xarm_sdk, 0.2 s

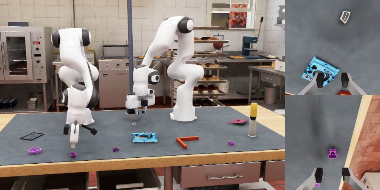R 640 -368 72, 1 -14 -99, 100 3 0, 38. L 284 15 122, 0 0 -100, -47 88 0, 34. Camera 2123 -259 612, -97 15 -20, 15 99 0
right.set_servo_cartesian([639.9, -368.1, 71.9, 179.8, 7.8, 91.9])
right.set_gripper_position(406)
left.set_servo_cartesian([284.3, 15.1, 122.3, 180.0, 0.1, -152.0])
left.set_gripper_position(361)

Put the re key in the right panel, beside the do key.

right.set_servo_cartesian([639.9, -368.0, 71.9, 179.8, 7.8, 91.9])
left.set_servo_cartesian([260.1, 8.7, 107.3, 180.0, 0.1, -161.4])
